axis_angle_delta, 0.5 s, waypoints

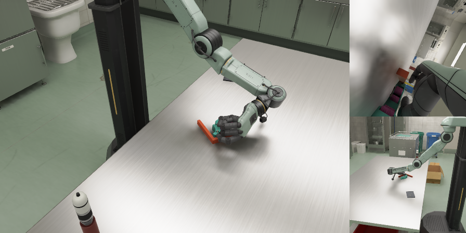R 482 -304 798, -92 -25 -30, 27 -96 -3, 27, tips 22 24 129, 22 88 130, 8 53 89, -13 49 79. Base. Camera 694 -1130 1542, -33 71 -63, 91 41 -1

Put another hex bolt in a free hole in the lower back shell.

position: -0.2 1.3 1.7; rotation: 0.16 -0.64 0.75 3.8; gripper: 2.6; thumb: 0.0 0.0 0.0; index: 0.0 0.0 0.0; middle: 0.0 0.0 -0.1; ring: 0.0 0.0 0.0
base: 0.0 0.0 0.0
